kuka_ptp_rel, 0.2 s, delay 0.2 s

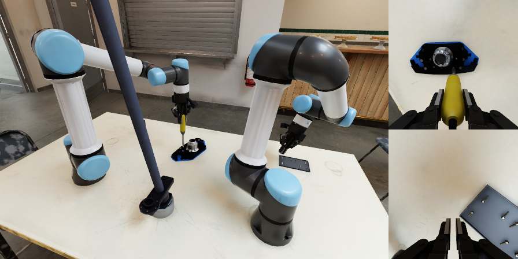R joints -30 9 118 106 80 114, 480 -458 89, -23 33 -92, 51 -76 -40, 8. L joints 30 0 110 111 90 100, 398 68 213, 2 -1 -100, -94 34 -2, 29. Camera -506 -309 682, 83 28 -48, 33 -94 1

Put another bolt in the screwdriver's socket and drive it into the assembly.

R: PTP_REL {A1 -1.90, A2 -1.37, A3 3.32, A4 7.42, A5 2.55, A6 7.85}
R: GRIP(9.0)
L: GRIP(19.6)
